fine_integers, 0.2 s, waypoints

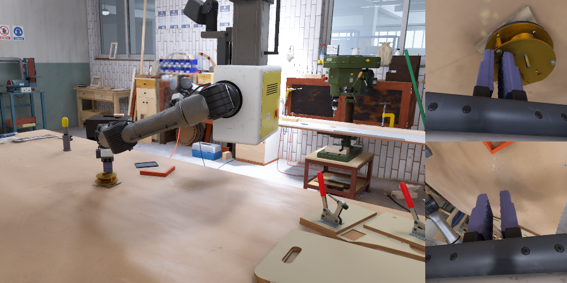R 489 -324 265, -7 60 -80, -34 -77 -54, 14. L 626 79 61, 1 0 -100, -63 78 0, 10. Base. Camera -440 1363 557, 39 -90 -22, -92 -40 1
48931,-32360,26538,-24807,4102,2354,1352,62583,7898,6066,-10478,29524,-31,994,0,0,0

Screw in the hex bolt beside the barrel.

48925,-32360,26560,-24808,4103,2356,1352,62567,7842,5966,-10436,29545,-26,995,0,0,0
